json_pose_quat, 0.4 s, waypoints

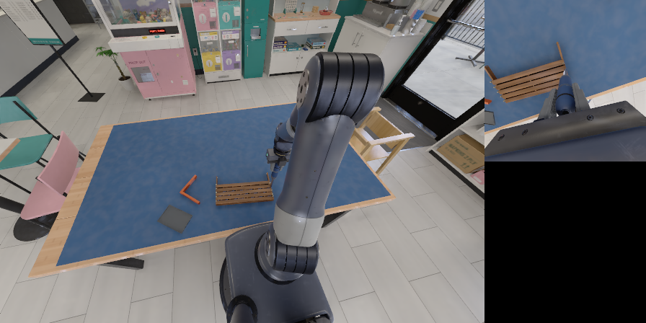R 403 -108 206, 0 0 -100, -11 -99 0, 30. Base. Camera 13 138 836, 59 -12 -80, -20 -98 0
{"arm": {"position": [0.403, -0.108, 0.206], "rotation": [0.002, -0.998, 0.055, 0.002], "gripper": 0.030}, "base": [0.000, 0.000, 0.000]}

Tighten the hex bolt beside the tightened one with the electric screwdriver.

{"arm": {"position": [0.403, -0.107, 0.204], "rotation": [0.001, -0.998, 0.055, 0.003], "gripper": 0.000}}
